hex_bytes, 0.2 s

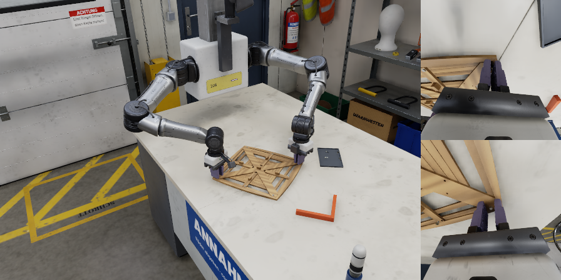R -25 870 1199, 0 100 1, -66 1 -75, 17. L 336 870 1268, 0 100 0, 65 0 -76, 6. Base. Camera 896, -3 51 86, 100 6 0

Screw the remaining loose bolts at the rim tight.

800800800800800800EFB800800800800800800F6F800800800
